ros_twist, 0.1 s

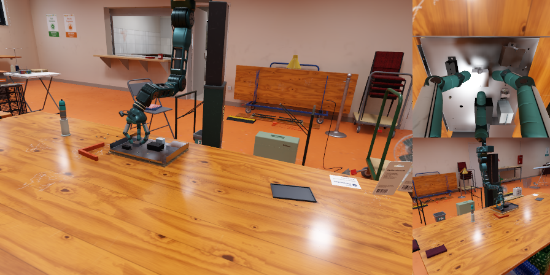R 214 365 45, 0 0 -100, -71 -70 0, 47, tips 0 -32 152, 28 16 153, -26 15 152. Base. Camera -261 1491 494, 11 -94 -34, -99 -14 5

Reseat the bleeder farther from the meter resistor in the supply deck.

twist: {linear: {x: -0.009, y: 0.001, z: 0.081}, angular: {x: 0.00, y: 0.00, z: 0.00}}
gripper: {position: 0.048}
thumb: {thumb_x: 0.000, thumb_y: 0.000, thumb_z: 0.000}
index: {index_x: 0.000, index_y: 0.000, index_z: 0.000}
middle: {middle_x: 0.000, middle_y: 0.000, middle_z: 0.000}
cmd_vel: {linear: {x: 0.000, y: 0.000}, angular: {z: 0.00}}
